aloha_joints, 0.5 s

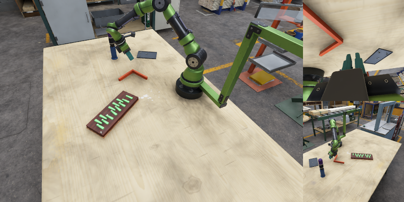R joints 57 39 16 87 -54 91 -59, 247 -345 852, -42 -1 -91, 3 -100 -1, 13. Camera 520 583 1430, -29 -63 -72, -91 41 1
[0.989, 0.674, 0.279, 1.524, -0.949, 1.586, -1.033, 0.14]

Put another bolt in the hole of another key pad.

[1.127, 0.623, 0.035, 1.615, -0.507, 1.086, -1.661, 0.14]
